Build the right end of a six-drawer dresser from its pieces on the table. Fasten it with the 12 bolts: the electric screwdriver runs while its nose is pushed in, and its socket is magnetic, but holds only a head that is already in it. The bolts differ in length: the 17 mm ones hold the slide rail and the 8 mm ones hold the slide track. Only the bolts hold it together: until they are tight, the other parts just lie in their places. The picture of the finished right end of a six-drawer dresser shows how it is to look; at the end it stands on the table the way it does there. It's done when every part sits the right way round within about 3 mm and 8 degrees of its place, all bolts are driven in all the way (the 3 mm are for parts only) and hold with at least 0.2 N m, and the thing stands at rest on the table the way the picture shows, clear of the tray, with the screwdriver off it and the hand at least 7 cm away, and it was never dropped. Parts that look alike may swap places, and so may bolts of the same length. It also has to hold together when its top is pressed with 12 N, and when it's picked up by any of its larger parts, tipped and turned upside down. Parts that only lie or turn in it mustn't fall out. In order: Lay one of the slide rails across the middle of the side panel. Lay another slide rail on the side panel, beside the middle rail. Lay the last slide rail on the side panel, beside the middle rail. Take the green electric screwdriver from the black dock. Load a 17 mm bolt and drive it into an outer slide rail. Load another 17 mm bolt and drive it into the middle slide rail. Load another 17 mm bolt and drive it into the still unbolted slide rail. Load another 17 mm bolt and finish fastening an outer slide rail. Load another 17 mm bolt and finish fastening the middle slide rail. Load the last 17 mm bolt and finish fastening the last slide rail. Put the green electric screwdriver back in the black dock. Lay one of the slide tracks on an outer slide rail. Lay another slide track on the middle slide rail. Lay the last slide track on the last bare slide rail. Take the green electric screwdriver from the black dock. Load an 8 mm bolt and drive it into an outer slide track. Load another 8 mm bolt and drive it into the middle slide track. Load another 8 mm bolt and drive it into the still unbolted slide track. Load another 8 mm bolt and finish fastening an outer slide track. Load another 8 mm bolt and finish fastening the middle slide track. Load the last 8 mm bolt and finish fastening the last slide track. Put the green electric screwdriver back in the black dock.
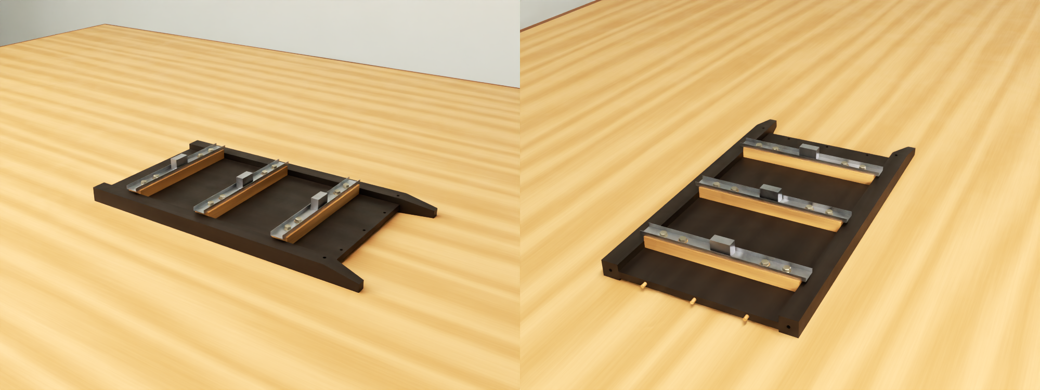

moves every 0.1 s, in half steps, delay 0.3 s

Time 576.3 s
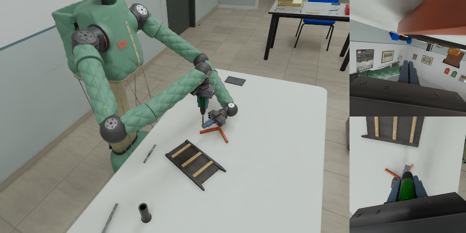C541 R523695491501600500412501547031e421657419 L523731490416510446554500416002e531698638

R499506506500500500500
hold
R498498504
R500494503
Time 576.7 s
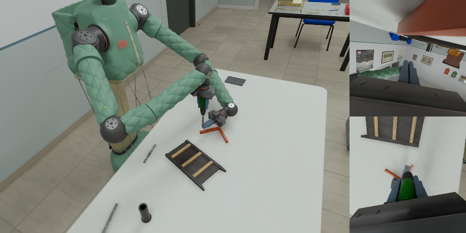C541 R524696491500600499412500547031e421657419 L523731490416510446554500416002e531698638

R500494503
R498496504
R498498504
hold
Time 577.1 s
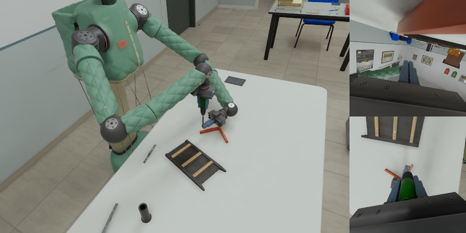C541 R524695491500600499412500547031e421657419 L523731490416510446554500416001e531698638

hold
Re504542519
hold
hold
hold
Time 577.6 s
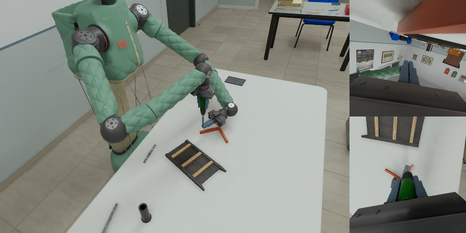C541 R524695491500600499412501547031e421657419 L523731490416510446554500416001e531698638

hold
hold
hold
hold
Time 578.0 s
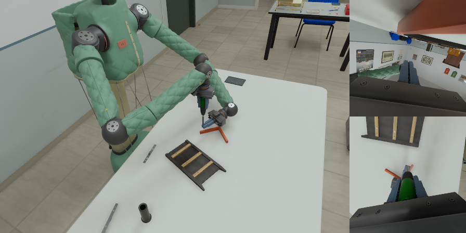C541 R524695491500600499412501547031e421662421 L523731490416510446554500416002e531698638

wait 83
L500496503500500500515
L500496503500500500512
hold
hold
L502496506
L510494510
R495496494 L523492521499500498500
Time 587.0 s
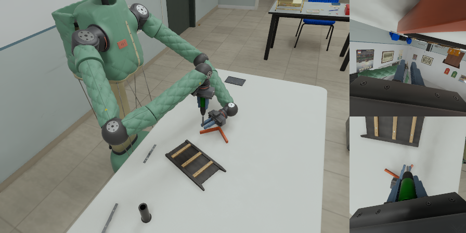C541 R524695491500600500412500547031e421662421 L523730490416510446554500416014e531698638

R486498478 L538494534496500495500
R475500456 L548498554494502485500e515482524
R462502436 L550502578487504470500
R455502422 L551504592482508456500e524466562
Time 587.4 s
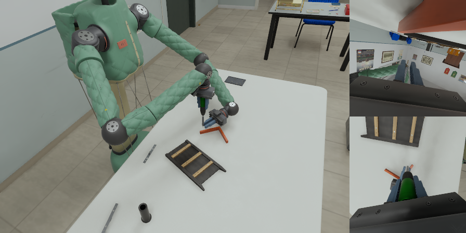C541 R523695490500600500412500547031e420662421 L525730492416510446554499416014e532697639

R452504418 L553506595480510453500
R453506416 L557506594482514451500
R454508417 L555508591483516453500e517464550
R455506416 L555508588484518455500
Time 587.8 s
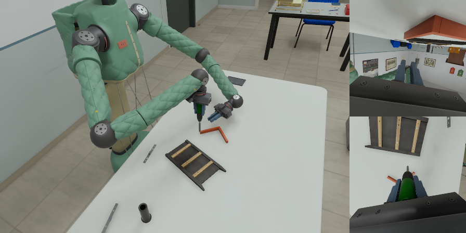C541 R517697478500600500412500547031e408660416 L536731506418522447550482415014e536692651

R454506414 L558508592484520455500
R455506416498500501500 L559508593486522453500e511464549
R453506420 L556508596487524455500
R459508431 L554508597487526455500
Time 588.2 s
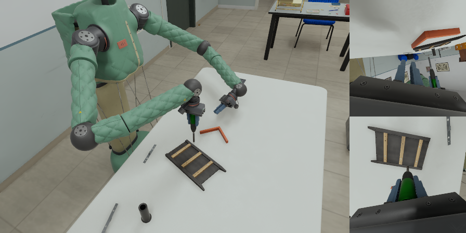C541 R507699460500600500412500547031e391656410 L547733525424542451531457415014e539684666

R472516451 L551506596488526457500e503466548
R484524472 L554504597489528458500
R494528489 L555504598492530459500
R499524498 L558504599493532460500
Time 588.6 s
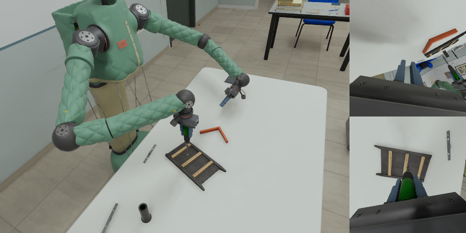C541 R498702443500600500412500547031e377652407 L559735544433561458500443418014e540677679

R501514502 L560498598495534459500e503462540
R500504503 L556496593497534462500
L559498600497536462500
L557504600498538464500
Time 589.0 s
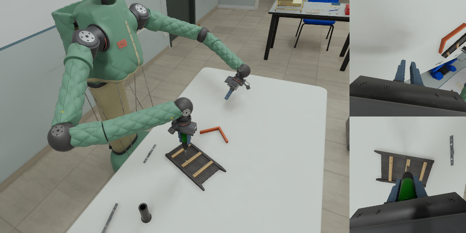C541 R496708439500600499412500547031e374653407 L571736565446577466465443426014e539669692

L560502598501538464500e497470532
Re516500501 L561500596504540465500
L561498599505540466500
L558498599506542468500
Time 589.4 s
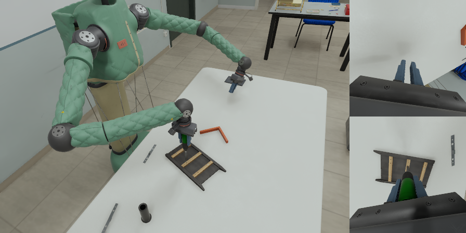C541 R496709439500600499412500547031e374653407 L583737584461589475434454440014e538661703

R498496501 L559498596507542470500
L560498595510542470500
L555502591511540472500
L548510582511534474503e495484516
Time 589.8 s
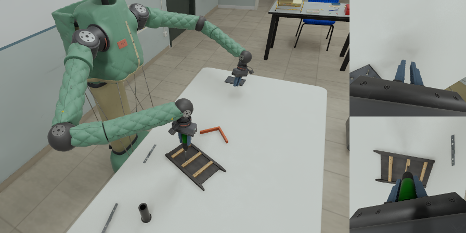C541 R497709439500600499412500547031e374653407 L596737605478597487411474462014e535654712

L532524561508524484500
L518532534506514491496
L505532516
L498522504500502497500
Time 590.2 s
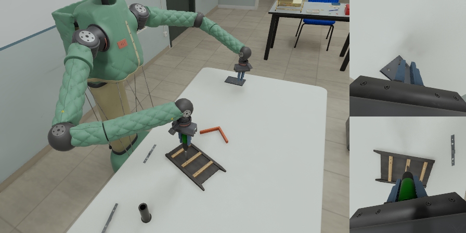C541 R497709439500600499412500547031e374653407 L608739623495600498401495488017e532649719

L496510501499500498505
hold
L497496500500500500500
hold
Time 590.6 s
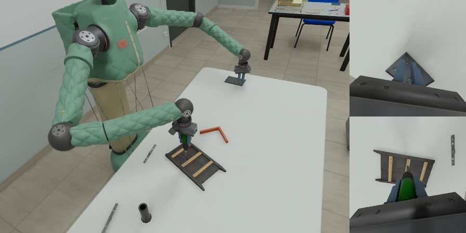C541 R497709439500600499412500547031e374653407 L610745628499600500400499495017e532650720

hold
hold
hold
hold
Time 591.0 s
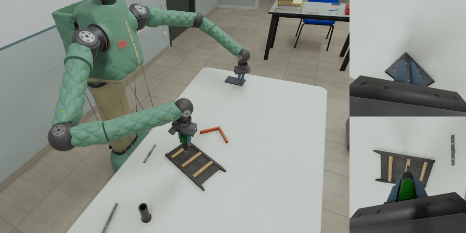C541 R497709439500600499412500547031e374653407 L610746628499600500400499495012e532650720

hold
hold
L498496501
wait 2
L497496500
hold
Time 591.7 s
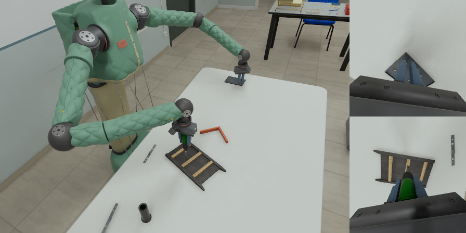C541 R497709439500600499412500547031e374653407 L610746628499600500400499495012e532650720

hold
hold
hold
hold
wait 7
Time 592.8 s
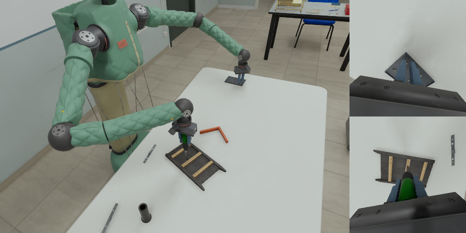C541 R497709439500600499412500547031e374653407 L610746628499600500400499495012e532650720

hold
hold
hold
hold
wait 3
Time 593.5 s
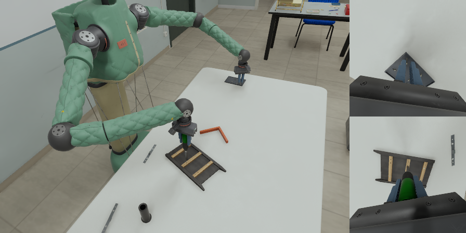C541 R497709439500600499412500547031e374653407 L610746628499600500400499495012e532650720

hold
hold
hold
hold
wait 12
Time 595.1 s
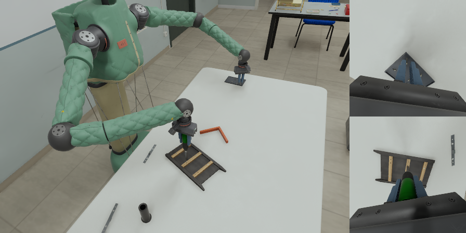C541 R497709439500600499412500547031e374653407 L610746628499600500400499495012e532650720

hold
hold
hold
hold
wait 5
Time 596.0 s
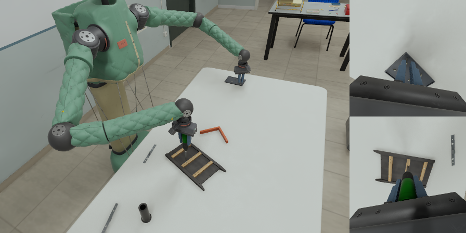C541 R497709439500600499412500547031e374653407 L610746628499600500400499495012e532650720

hold
hold
hold
hold
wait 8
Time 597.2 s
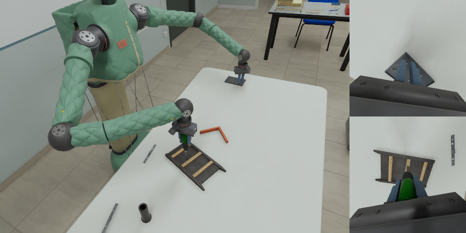C541 R497709439500600499412500547031e374653407 L610746628499600500400499495012e532650720

hold
hold
hold
hold
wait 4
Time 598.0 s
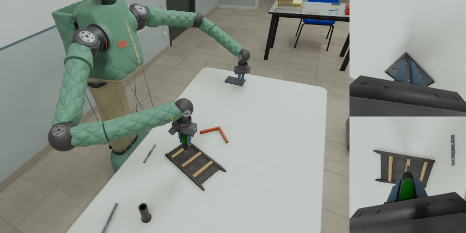C541 R497709439500600499412500547031e374653407 L610746628499600500400499495012e532650720

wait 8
R497498500
R498500501
R498502501
R498504501
R498504501
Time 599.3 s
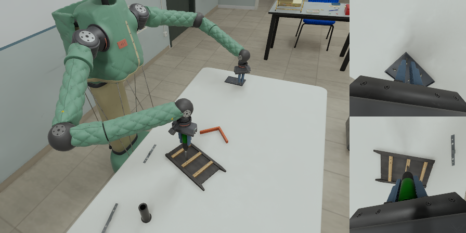C541 R497709439500600499412500547031e374653407 L610746628499600500400499495012e532650720

R498504501
R497504500
R497506500
R497506500
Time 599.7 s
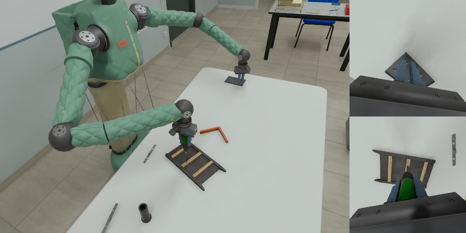C541 R497711439500600499412500547031e374654407 L610746628499600500400499495012e532650720

R497506500
R497506500
R498506501
R497496500
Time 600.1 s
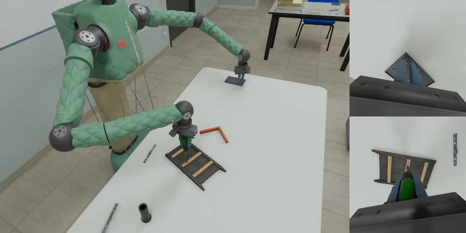C541 R497713439500600499412500547031e374654407 L610746628499600500400499495012e532650720

hold
hold
hold
hold
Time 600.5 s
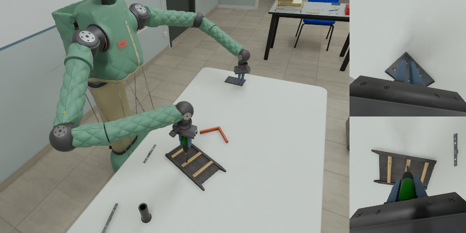C541 R497713439500600499412500547031e374655408 L610746628499600500400499495012e532650720

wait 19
R498496501
R500498503
hold
R497498500
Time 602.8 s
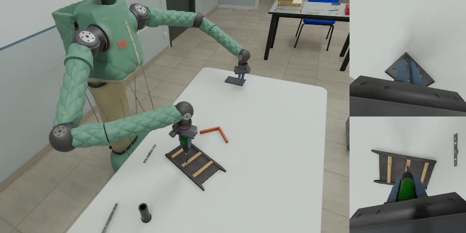C541 R497713439500600499412500547031e374655408 L610746628499600500400499495012e532650720

R496498498
hold
hold
hold
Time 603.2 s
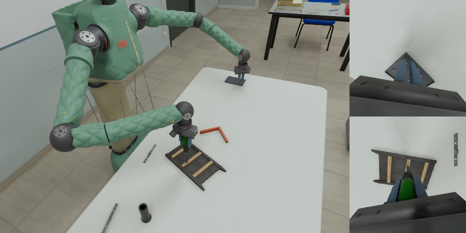C541 R497713439500600499412500547031e374655408 L610746628499600500400499495012e532650720

hold
Re512518506
hold
hold
hold
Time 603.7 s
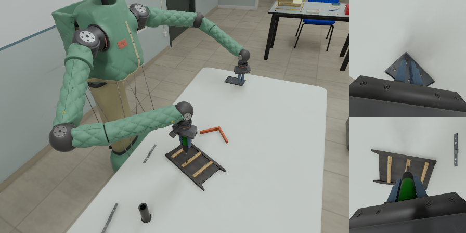C541 R497713439500600499412500547031e374655408 L610746628499600500400499495012e532650720

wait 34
R497500500
R497502500
R497504500
R497506500
hold
R497506500
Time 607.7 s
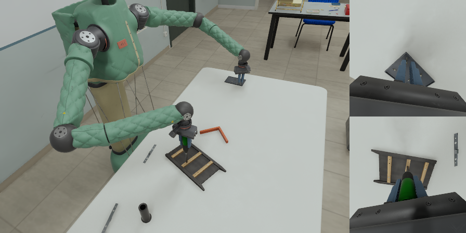C541 R497713439500600499412500547031e374656408 L610746628499600500400499495012e532650720

hold
hold
hold
hold
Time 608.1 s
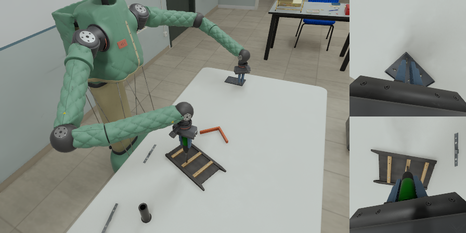C541 R497714439500600499412500547031e374656408 L610746628499600500400499495012e532650720

hold
Re509524508
R497506500
L498498501
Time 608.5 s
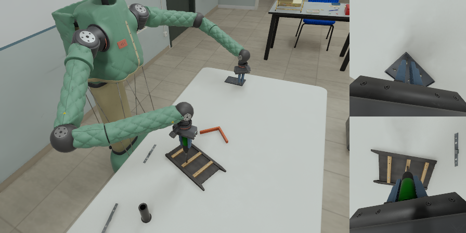C541 R497714439500600499412500547031e374657408 L610746628499600500400499495012e532650720

L498500504
L497506510500498500500
R497506500 L497512517
L499516518500498500500
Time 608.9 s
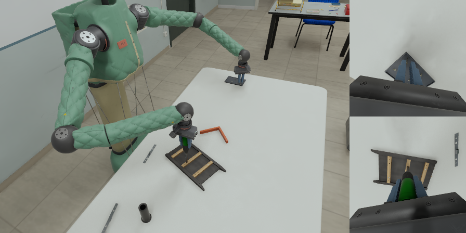C541 R497714439500600499412500547031e374659409 L610746628499600500400499495012e532650720

L498516511
L498512504
R497506500 L497508502
L497504500
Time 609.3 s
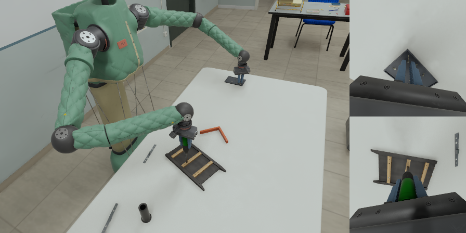C541 R497714439500600499412500547031e374659409 L610749632499600500400499494012e531651721

R497506500
L497496500500500500495
R497506500
R497506500
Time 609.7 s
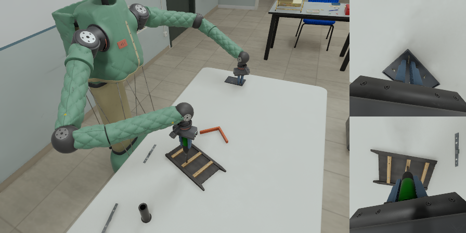C541 R497715439500600499412500547031e374659409 L610752632499600500400499494012e531652720

hold
R497506500 L498496501
L497494510
R497506500 L496494515
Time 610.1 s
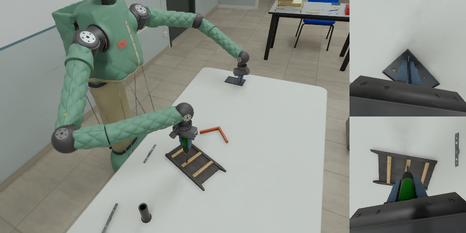C541 R497715439500600499412500547031e374659409 L610752632499600500400499494006e531652720

L496496518
R497506500 L496498515
hold
R497508500 L498496501502500499506
